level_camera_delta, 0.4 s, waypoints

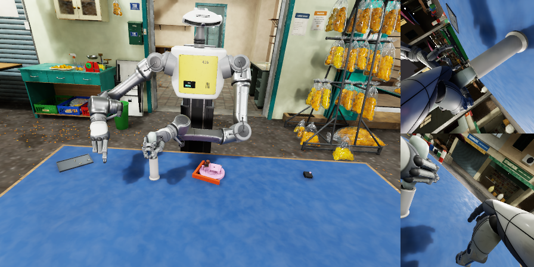R -377 504 800, 7 98 -20, 30 -21 -93, 53, tips 11 3 134, 16 98 135, 7 47 80, -11 44 71. L -181 472 763, -3 15 -99, 99 -12 -5, 0, tips 18 -47 133, 18 -60 134, 7 -40 79, -10 -36 73. Base. Camera 628, 2 43 90, 100 -5 0

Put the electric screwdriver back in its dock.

R500500500500500500499t500500500i500500500m500500500r500500499 L501507501501500500500t500497499i500504499m500497495r500495494 B500500500
